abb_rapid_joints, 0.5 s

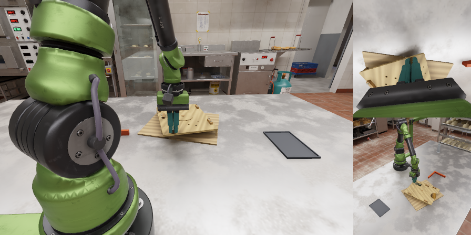R joints 31 19 10 125 -16 42 -31, 307 -123 49, 0 1 -100, -4 100 1, 6. Camera -174 -122 314, 90 -2 -43, -3 -100 -1
MoveAbsJ [31.2,19.0,10.1,125.2,-15.6,42.1,-31.3], vmax, fine, tool0;
g_MoveTo 6.3;

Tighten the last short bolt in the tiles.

MoveAbsJ [31.2,19.0,10.1,125.2,-15.7,42.1,-31.2], vmax, fine, tool0;
g_MoveTo 11.3;
